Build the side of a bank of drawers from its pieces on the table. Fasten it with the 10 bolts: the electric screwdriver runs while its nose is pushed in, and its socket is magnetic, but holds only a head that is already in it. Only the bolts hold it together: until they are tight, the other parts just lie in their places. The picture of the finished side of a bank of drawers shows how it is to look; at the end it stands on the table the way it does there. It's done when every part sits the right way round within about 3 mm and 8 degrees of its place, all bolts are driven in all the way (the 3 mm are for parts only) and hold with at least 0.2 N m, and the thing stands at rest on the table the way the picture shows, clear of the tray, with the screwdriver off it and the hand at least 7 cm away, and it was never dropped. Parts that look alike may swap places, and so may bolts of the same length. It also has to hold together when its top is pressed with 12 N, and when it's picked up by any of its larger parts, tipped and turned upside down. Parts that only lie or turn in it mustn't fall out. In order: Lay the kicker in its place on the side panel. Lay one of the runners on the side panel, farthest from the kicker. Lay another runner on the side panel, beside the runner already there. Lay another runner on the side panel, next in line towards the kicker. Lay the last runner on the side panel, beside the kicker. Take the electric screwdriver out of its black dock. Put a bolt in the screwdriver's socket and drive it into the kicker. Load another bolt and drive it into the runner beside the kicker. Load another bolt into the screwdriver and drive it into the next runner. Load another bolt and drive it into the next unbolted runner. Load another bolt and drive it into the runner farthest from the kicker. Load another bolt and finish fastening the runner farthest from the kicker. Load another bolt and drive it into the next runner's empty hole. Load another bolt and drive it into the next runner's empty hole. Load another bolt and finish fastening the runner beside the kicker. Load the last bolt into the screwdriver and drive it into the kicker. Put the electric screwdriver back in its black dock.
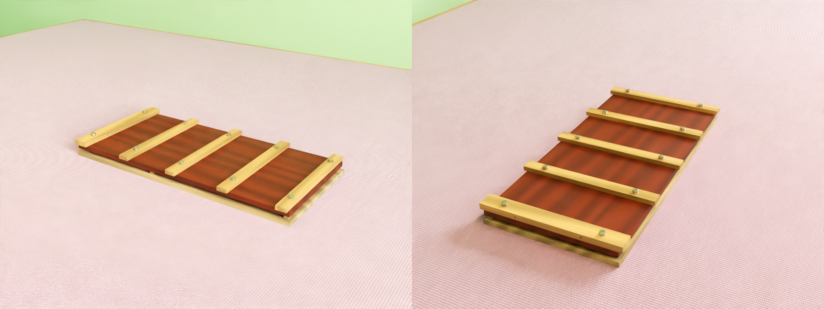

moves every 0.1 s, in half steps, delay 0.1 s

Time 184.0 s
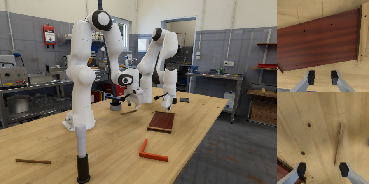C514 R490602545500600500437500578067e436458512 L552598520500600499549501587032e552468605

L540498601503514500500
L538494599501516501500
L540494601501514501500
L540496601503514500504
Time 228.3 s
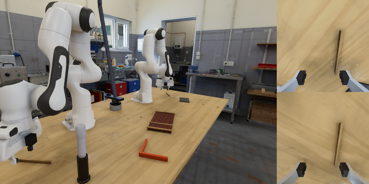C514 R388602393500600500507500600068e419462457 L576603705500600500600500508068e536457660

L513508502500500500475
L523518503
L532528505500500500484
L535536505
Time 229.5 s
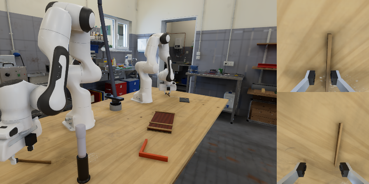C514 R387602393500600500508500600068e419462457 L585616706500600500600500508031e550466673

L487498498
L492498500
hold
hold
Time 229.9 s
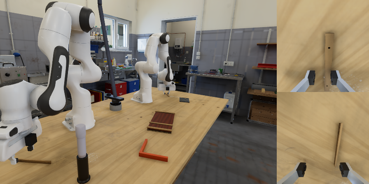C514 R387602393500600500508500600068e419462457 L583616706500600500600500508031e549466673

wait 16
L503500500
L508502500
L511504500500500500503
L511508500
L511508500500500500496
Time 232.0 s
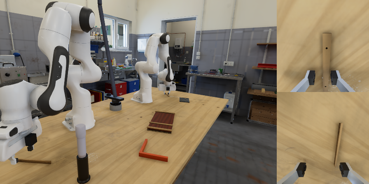C514 R387602393500600500508500600068e419462457 L584616706500600500600500508034e550466673

L506506500
L501502501
hold
hold
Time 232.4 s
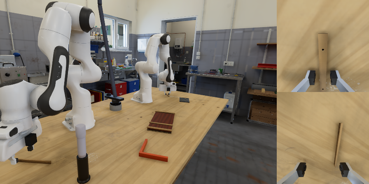C514 R387602393500600500508500600068e419462457 L585617706500600500600500508030e551467674

L500500500500500500479
hold
hold
hold
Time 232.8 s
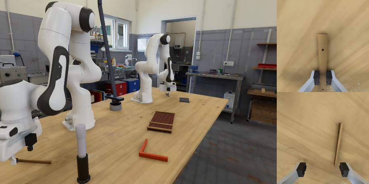C514 R387602393500600500508500600068e419462457 L585617706500600500600500508013e551467674

hold
hold
L500500500500500500490
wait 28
L500498500
L500492500
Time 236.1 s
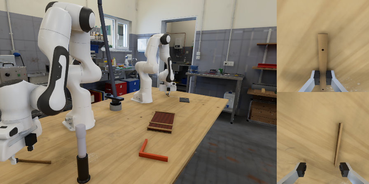C514 R387602393500600500508500600068e419462457 L585617706500600500600500508012e551467674

L500482500
L501472496
L503466489500498500500
L507462476500496500500
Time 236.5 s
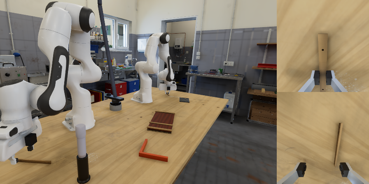C514 R387602393500600500508500600068e419462457 L585614705500600500600500508012e549465671

L515460461499494501500
L522462445500490500500
L525468431500488500500
L531478417499486501500
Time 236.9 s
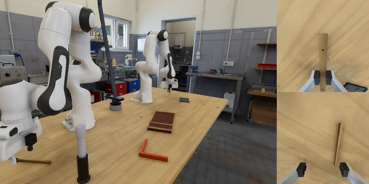C514 R387602393500600500508500600068e419462457 L588606698500600500599500513012e543459661

L535484407499484501500
L538488401500484500500
L538488401500484500500
L537490400497484500500
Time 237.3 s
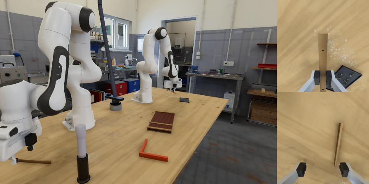C514 R387602393500600500508500600068e419462457 L595602679500600501597500525012e541456652

L531492397497484500500
L524494393500484500500
L520496391500484500500
L515496393499486499500
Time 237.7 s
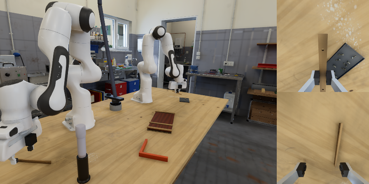C514 R387602393500600500508500600068e419462457 L602600656499600501592500538012e540455644

L510496393499484499500
L501496393497484500500
L493496392497484500500
L487494392499484499500
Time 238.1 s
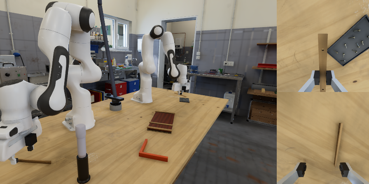C514 R387602393500600500508500600068e419462457 L603599633500600501587500550012e539455638

L479494392500484500500
L470496395499484501500
L463498396499484501500
L457498399497484500500
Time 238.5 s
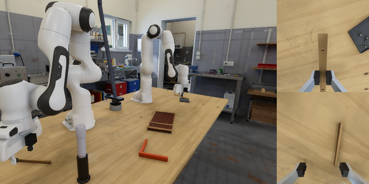C514 R387602393500600500508500600068e419462457 L599597611500600501579500561012e536455632

L454498402497484500500
L452500405499484501500
L449502407499484501500
L449500407499484501500
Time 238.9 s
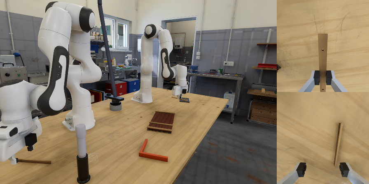C514 R387602393500600500508500600068e419462457 L589597590500600501571500571012e533455627

L447502406499484501500
L450506403500484500500
L450510403499484501500e551514486
L453508403496484501500
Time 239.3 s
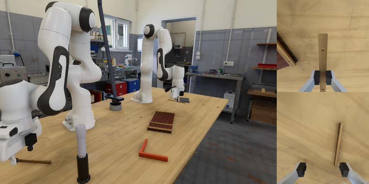C514 R387602393500600500508500600068e419462457 L577597570500600501561499579012e535456624

L453508403496484501500
L449510405499484501500
L447510406499484501500
L446508405499484501500
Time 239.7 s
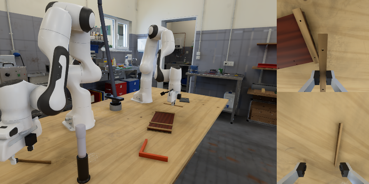C514 R387602393500600500508500600068e419462457 L567599550500600501550499587012e544459618

L445508406497484500500
L442510412499484499500
L443512419499486499500e515530449
L446516427499486501500
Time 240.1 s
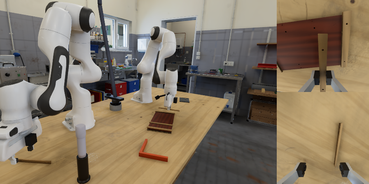C514 R387602393500600500508500600068e419462457 L554601530500600500538500592012e548465607

L454522441499488501500
L462528456497492500500
L473530470499496499500
L486530483499498499500
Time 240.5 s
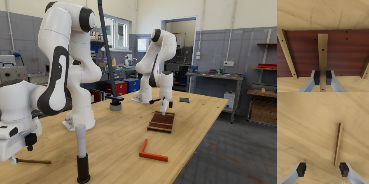C514 R387602393500600500508500600068e419462457 L544605517500600500530500595012e550471597

L496524493
L500516497
L500508500499500501500
L500504500
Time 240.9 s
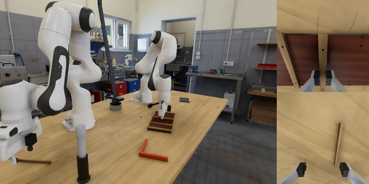C514 R387602393500600500508500600068e419462457 L542610515500600500529500596012e551475593

hold
hold
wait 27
L501502501
L501506501
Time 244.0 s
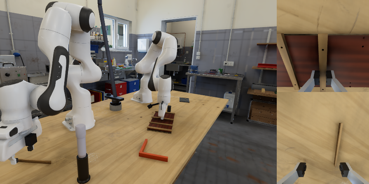C514 R387602393500600500508500600068e419462457 L542611515500600499529501596012e551476592

L501510501
L500510500
L500508500
L499506499
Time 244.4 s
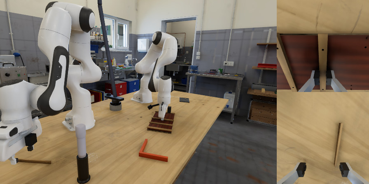C514 R387602393500600500508500600068e419462457 L542613515500600499529501596012e551476592

L500504500
hold
hold
hold
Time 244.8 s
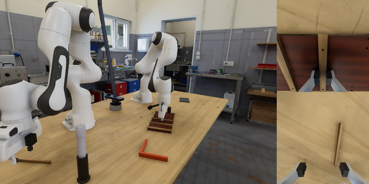C514 R387602393500600500508500600068e419462457 L542613515500600499529501596012e551477591

L500502500
hold
hold
hold
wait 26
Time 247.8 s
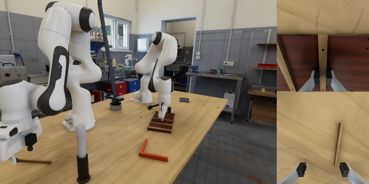C514 R387602393500600500508500600068e419462457 L542613515500600499529501596012e551477591

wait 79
L500502500500500500514
L500500500500500500504
hold
hold
hold
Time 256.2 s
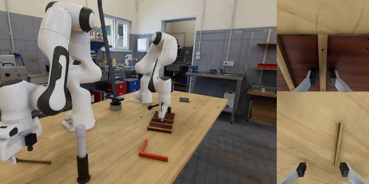C514 R387602393500600500508500600068e419462457 L542613515500600499529501596020e551477591

hold
L500500500500500500507
hold
hold
hold
